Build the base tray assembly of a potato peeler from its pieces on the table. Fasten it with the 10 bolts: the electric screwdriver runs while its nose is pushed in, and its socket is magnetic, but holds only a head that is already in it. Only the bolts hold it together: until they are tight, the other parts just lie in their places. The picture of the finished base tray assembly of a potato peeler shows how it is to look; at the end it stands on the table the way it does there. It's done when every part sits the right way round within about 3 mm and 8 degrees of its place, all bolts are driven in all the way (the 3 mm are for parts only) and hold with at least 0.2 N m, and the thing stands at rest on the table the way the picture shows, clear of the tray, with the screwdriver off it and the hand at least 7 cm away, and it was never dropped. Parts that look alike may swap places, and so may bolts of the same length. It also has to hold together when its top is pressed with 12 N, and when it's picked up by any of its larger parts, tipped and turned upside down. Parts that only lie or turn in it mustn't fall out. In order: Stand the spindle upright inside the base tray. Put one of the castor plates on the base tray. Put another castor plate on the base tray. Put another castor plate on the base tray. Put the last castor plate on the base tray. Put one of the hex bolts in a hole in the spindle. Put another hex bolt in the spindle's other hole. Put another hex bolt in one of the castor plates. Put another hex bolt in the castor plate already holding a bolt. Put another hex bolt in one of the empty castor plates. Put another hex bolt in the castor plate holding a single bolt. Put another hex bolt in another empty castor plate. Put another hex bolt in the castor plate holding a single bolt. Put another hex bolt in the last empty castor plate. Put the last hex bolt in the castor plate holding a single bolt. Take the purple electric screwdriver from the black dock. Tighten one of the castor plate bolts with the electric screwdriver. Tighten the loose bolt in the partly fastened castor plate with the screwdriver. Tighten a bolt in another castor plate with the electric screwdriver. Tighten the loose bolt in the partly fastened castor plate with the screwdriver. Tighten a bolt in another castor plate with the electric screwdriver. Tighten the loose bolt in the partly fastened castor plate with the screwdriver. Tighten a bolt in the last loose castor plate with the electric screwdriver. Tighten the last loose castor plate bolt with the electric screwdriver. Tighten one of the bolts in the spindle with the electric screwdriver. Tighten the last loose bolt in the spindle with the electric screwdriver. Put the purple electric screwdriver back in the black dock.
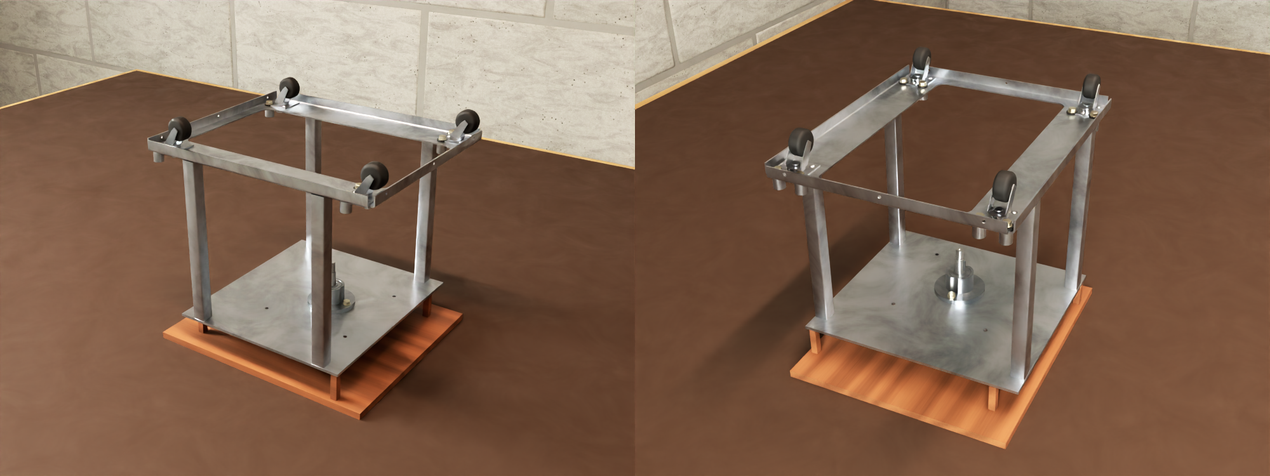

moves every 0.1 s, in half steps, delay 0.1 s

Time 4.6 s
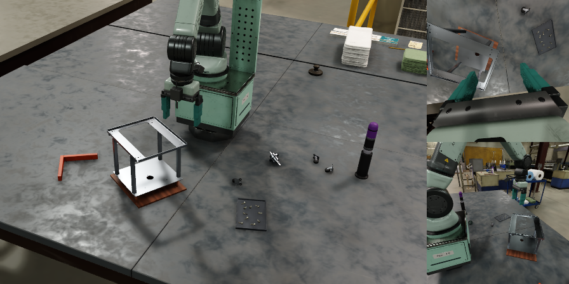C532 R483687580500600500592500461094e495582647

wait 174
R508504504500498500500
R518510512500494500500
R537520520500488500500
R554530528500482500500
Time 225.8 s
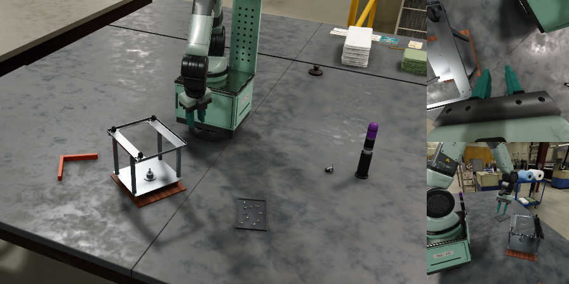C532 R496705609502596527581483556032e502584644

R596530503510492507500
R593530510507490507500
R595532516507486507500
R592532518505486507500
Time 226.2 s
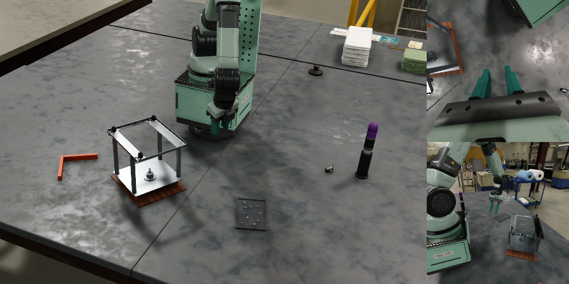C532 R516711609494594533578484560032e513589638

R592534525503484508500
R588534530502484506500
R589536535501482504500
R588538533497482502500
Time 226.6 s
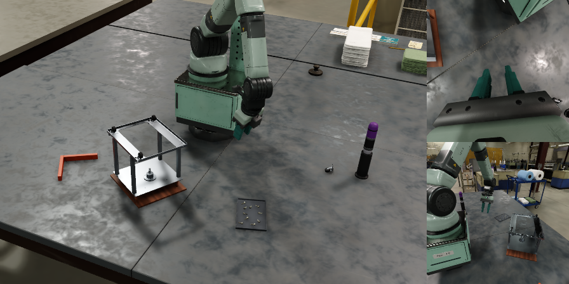C532 R533717614486593534572486568032e527594635

R590538529494482502500
R590536522493482500500
R593536512493482497500
R594538504491482494500e561534510
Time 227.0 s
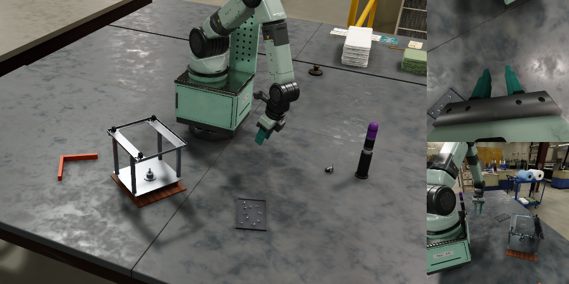C532 R554726620480594528561490578032e540599637

R599538501490482490500
R598536499488484487500
R599536498487484482500
R598536499485484479500
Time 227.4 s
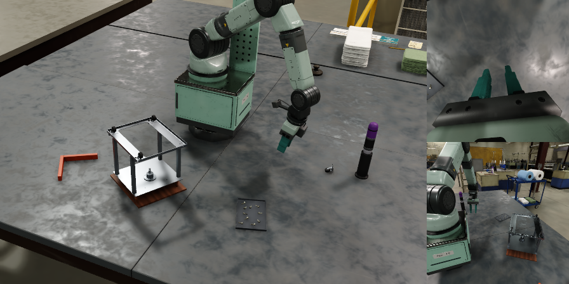C532 R572733620483596520552492585032e552607638

R596536500483484476500
R596536500483484473500
R595536499483484473500
R595536499483484473500
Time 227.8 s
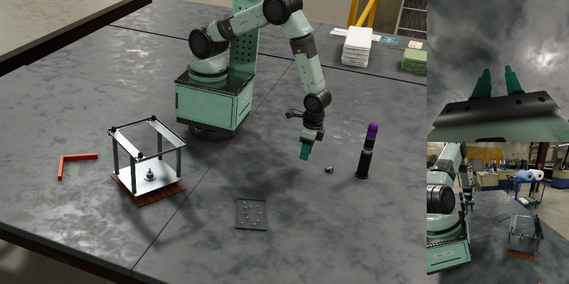C532 R595742620500600506539494592032e560612640

R586534497484486474500
R573528499485488476500
R553520499489490481500
R533510498493494487500
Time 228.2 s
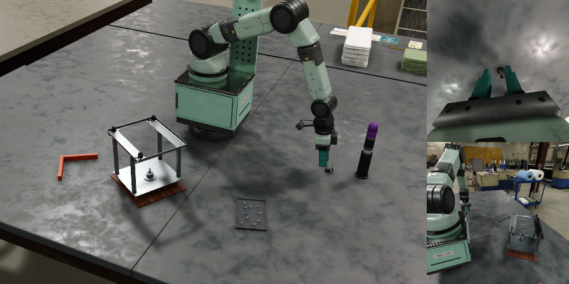C532 R612749620517599496529499596032e566619641

R516506498
hold
R500500500
hold
hold
